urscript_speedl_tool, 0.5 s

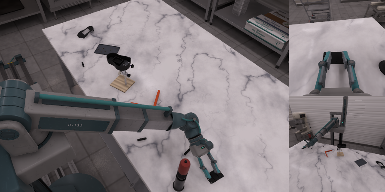R 277 942 388, 42 51 -76, -88 0 -48, 33. Base. Camera 972, 0 76 65, 100 0 0

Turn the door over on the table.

speedl(in_tool([-0.016, 0.000, 0.010, 0.00, 0.00, 0.00]), a=5)
rq_move(168)
set_base([0.000, 0.000, 0.000])
